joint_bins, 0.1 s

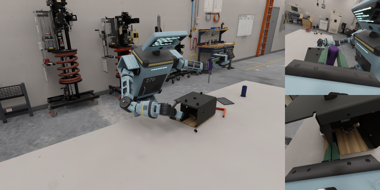R joints 75 28 -38 76 -78 83 -74, 556 -103 47, -16 85 -51, 98 19 0, 1. L joints 92 58 -32 92 -30 79 -56, 494 250 387, -9 -99 -8, -100 9 0, 27. Torso joints 350. Base. Camera 1352 -924 624, -79 50 -35, 54 84 -4

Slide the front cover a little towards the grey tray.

128 128 128 127 128 129 127 2 128 128 128 128 128 128 128 1 128 128 128 128
